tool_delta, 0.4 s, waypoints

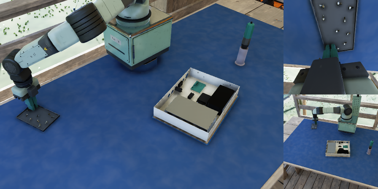R -455 814 820, 0 100 0, -48 0 -88, 6. Camera 830, 0 68 74, 100 0 0

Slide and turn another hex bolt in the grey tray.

R500500500500500501515
